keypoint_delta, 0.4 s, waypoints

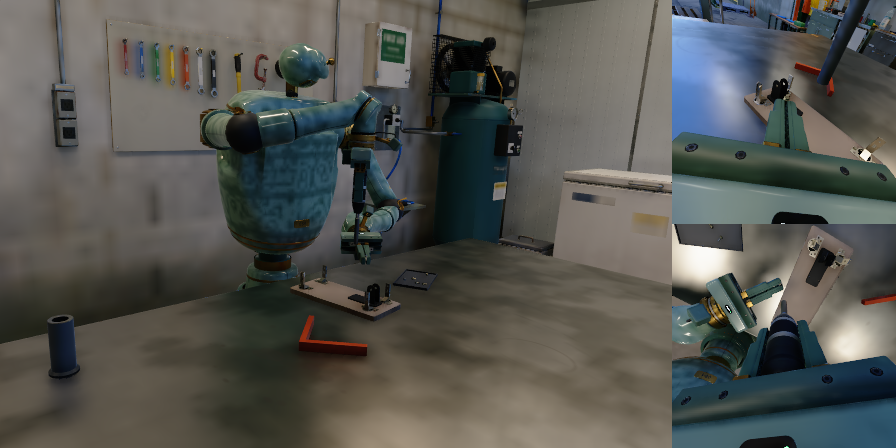R 64 190 1234, -1 100 1, -5 1 -100, 33. L 90 356 1243, 9 19 -98, -100 1 -9, 2. Base. Camera 447, 1 21 98, 100 -4 0

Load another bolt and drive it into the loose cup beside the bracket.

R529492500501501465504500531 L501501500512493499503493499 B500500500
